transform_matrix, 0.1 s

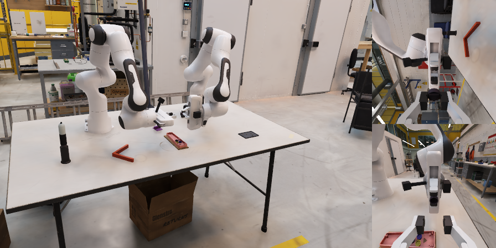R 506 -60 214, -1 100 0, 100 1 0, 28. L 505 11 215, 0 -100 0, 0 0 -100, 19. Camera 1811 -701 746, -81 45 -37, 47 88 5
right matrix: -0.003 1.000 -0.005 0.506 -0.003 0.005 1.000 -0.060 1.000 0.003 0.003 0.214; gripper: 0.028
left matrix: -1.000 0.001 -0.001 0.505 0.001 -0.001 -1.000 0.011 -0.001 -1.000 0.001 0.215; gripper: 0.019

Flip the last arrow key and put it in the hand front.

right matrix: -0.007 1.000 0.000 0.505 -0.004 0.000 1.000 -0.037 1.000 0.007 0.004 0.215
left matrix: -1.000 0.001 -0.002 0.505 0.002 -0.002 -1.000 0.010 -0.001 -1.000 0.002 0.215; gripper: 0.000
